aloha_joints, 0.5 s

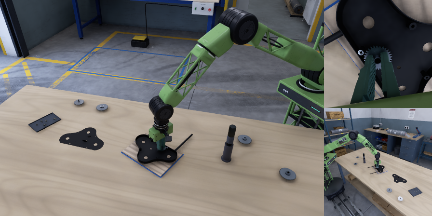R joints 2 59 80 0 41 73, 1009 -35 21, 0 0 -100, 97 25 0, 12. Torso joints 640. Base. Camera 1399 789 923, -35 -73 -59, -90 43 0
[0.038, 1.024, 1.402, 0.002, 0.720, 1.275, 0.12, 0.640, 0.000, 0.000, 0.000]

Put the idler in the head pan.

[0.038, 1.030, 1.402, 0.002, 0.714, 1.275, 0.00, 0.640, 0.000, 0.000, 0.000]
